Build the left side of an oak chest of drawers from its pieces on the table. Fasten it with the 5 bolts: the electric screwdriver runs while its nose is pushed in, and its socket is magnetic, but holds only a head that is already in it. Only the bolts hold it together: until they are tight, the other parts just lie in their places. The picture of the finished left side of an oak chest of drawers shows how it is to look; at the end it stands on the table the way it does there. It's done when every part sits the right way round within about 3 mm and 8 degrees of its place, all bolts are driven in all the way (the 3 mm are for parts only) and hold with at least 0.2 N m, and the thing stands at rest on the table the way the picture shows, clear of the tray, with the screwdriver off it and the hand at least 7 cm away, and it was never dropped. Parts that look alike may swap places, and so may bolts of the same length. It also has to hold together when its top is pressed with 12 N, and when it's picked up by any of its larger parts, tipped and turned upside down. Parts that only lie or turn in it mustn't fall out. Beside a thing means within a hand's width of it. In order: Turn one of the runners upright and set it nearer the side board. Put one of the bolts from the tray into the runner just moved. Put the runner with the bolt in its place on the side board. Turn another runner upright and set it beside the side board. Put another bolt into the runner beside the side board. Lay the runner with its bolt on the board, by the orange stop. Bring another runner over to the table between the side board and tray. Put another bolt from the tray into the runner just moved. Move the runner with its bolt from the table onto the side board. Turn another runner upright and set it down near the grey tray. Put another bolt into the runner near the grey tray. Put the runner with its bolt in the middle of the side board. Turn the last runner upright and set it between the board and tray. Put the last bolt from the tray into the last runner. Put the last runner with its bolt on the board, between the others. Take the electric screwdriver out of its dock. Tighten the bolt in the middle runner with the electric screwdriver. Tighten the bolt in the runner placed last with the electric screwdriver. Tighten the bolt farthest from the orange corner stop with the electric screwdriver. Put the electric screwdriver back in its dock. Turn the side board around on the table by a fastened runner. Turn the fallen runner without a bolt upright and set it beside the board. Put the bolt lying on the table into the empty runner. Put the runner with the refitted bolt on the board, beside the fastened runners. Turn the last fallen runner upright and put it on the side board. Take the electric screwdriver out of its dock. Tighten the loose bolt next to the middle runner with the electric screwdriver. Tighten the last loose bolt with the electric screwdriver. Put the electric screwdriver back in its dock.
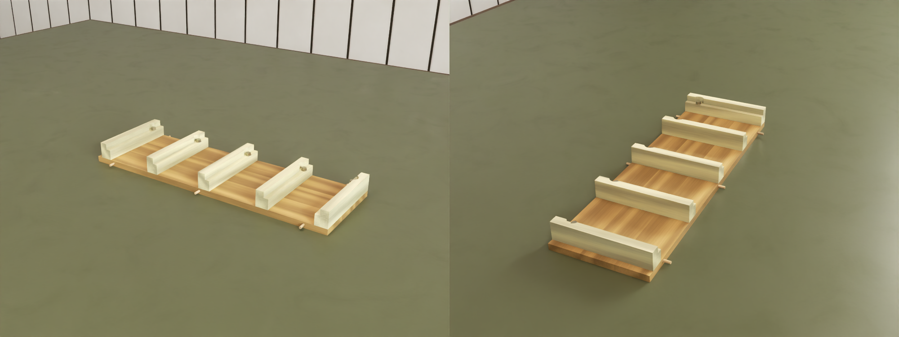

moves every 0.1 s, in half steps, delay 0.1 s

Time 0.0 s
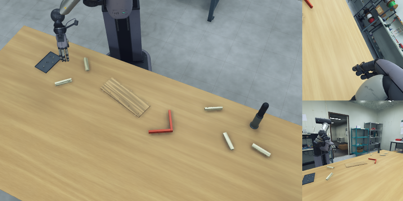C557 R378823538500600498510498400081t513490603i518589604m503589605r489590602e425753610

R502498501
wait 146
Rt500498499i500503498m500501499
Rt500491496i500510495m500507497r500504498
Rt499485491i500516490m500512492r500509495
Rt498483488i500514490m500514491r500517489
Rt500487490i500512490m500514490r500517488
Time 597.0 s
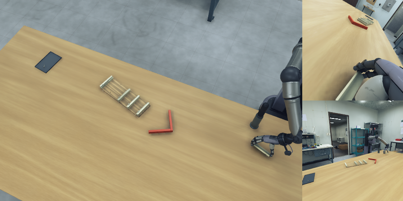C557 R638882423469590471420491559081t512485600i517591602m504594603r490592601e660799479

R510498510472524531500
R511498508472524531500
R512498507472524534500
R511500506474522535500
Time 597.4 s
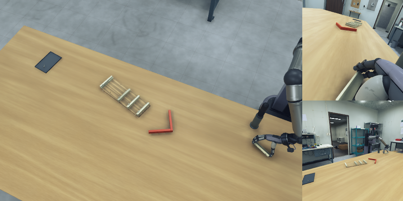C557 R639882423449578463431488571081t512485600i517591602m504594603r490592601e664801475

R511500506475522536500
R511502506476520535500
R512502504476516535500m500496501
R512502504479512532500
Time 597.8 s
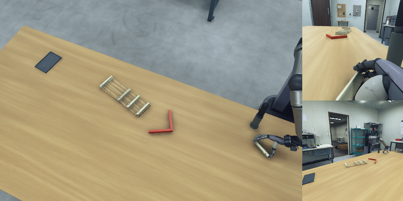C557 R639883424431561461442486580081t512485600i517591602m504594603r490592601e670806472

R509502504483508530500
R508500503486506525500
R506500502488504519500t500501500m500497501
R503500502493502512500m500499500r500499500
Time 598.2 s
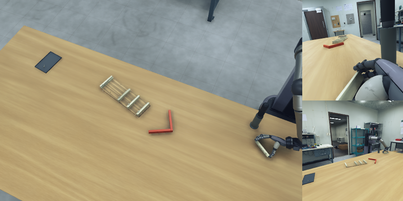C557 R640883424421547459448485584081t512485600i517591602m504594603r490592601e674811469

R503498502t500499499i500501499m500501499r500501499
Rt499498499i500503498m500503498r500503498
Rt500496499i500504498m500504498r500504498
Rt500495498i500506497m500505497r500506497
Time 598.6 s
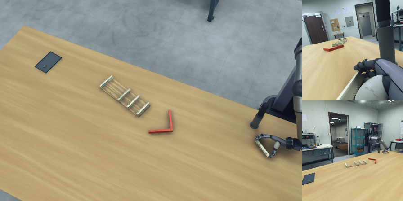C557 R640883424420544459448485584081t512482599i517593601m504597602r490595599e675812469

Rt501495498i500506497m500506496r500507496
Rt500497498i500506497m500504497
Rt498498499
Rt500499499r500502499
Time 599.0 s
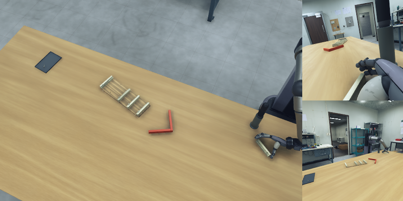C557 R640883424420544459448485584081t512477597i518601597m504602598r490602595e675812469

Ri500501499
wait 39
R502496501
R502484501
R502468501500498500500t500503502i500495504m500493504r500493504
R503450502501492498500t500512507i500489507m500487507r500487507
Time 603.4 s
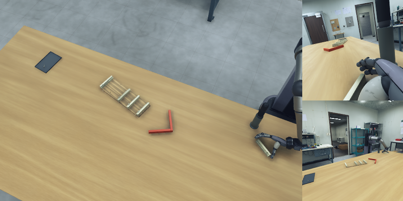C557 R640881424420544459448485584081t513477596i518601597m504602598r489603595e674810469

R504436505502482497500i500488507m500487506r500487507
R506426505505466494500t500510505i500486506m500488504r500488504
R508422506507452490500t500511503i500487503m500489501r500489501
R511424508510440490500t500513502i500490501m500488501r500488500
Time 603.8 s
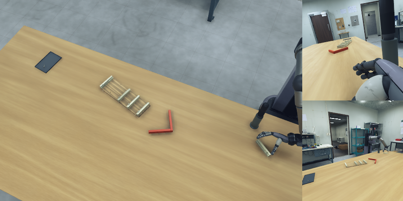C557 R641872424427546450438485577081t513489603i518587605m504587605r490587602e671796473

R514428508511434488500t500510501i500488500m500488500r500488500
R518436506513432490500t500508500i500490500m500488500r500488500
R522444504514430491500t500511500i500489500m500488500r500488500
R523450502516430492500t500511500i500489500m500488500r500488500
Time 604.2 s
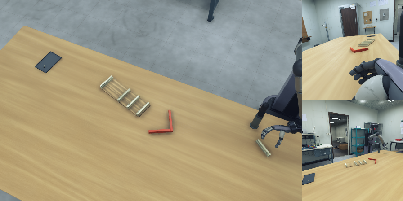C557 R643860424452554430414485548057t513502605i517572606m504572605r490572602e666778483

R525454504516430495500t500511500i500494500m500495500r500495500
R525458504516430495500t500510500i500495500m500495500r500495500
R528460503517430498500t500502500i500497500m500498500r500498500
R527462500517430500500t501511498i500490498m500494499
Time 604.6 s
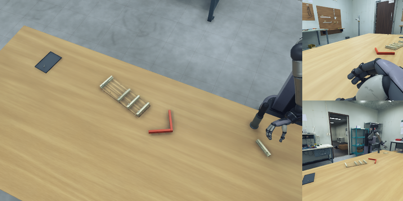C557 R648853425484561423401486510036t513515605i517563606m504563605r490563602e662768496

R527464500516430502500t501521495i500485497m500492498
R526466499518430503500t502525492i500485496m500492497
R527468498518430503500t499494501i500506501m500503501
R528472496516430505500
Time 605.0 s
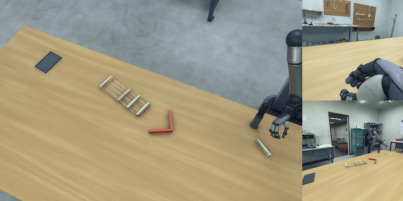C557 R652848425513569428406486470004t514535600i517548602m504555603r490562602e657763509

R529474494515430506500
R528474496516428509500
R528474496514428511500
R528476496513430512500
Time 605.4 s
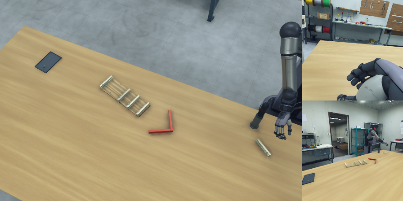C557 R657844424536575445426487434030t512518604i517560605m504561605r490562602e652763518

R531478496512430511500
R532480494510430513500
R532480494508430513500
R531482496506430515500
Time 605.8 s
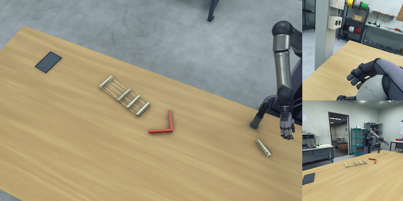C557 R662840424548581467458488410031t512517604i517561605m504561605r490562602e645769522

R531482496506430515500
R532484497504430515500
R534484495502428514500
R535484496502428514500
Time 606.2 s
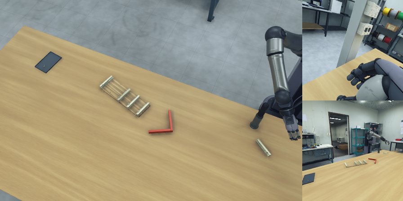C557 R667838423549586489498489401031t512517604i517561605m504561605r490562602e640777519

R535486496499430514500
R537488498498430516500
R538492499496430515500
R538492499494430515500
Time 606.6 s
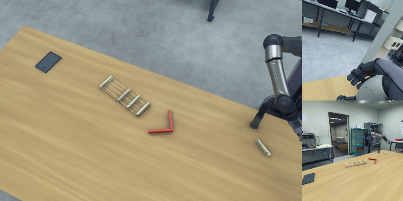C557 R672836423542590508537490408031t512517604i517561605m504561605r490562602e641782510

R540494497494430515500
R537494498492430514500
R538496499490430513500
R537498500489430512500
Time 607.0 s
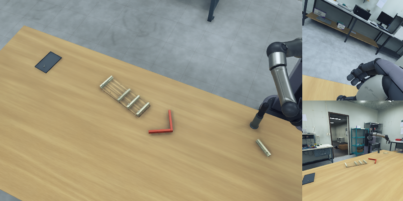C557 R677835422529594518571492430031t512517604i517561605m504561605r490562602e645784501

R537500500487430510500
R537502500487430510500
R537504500486430509500
R536506499484430508500
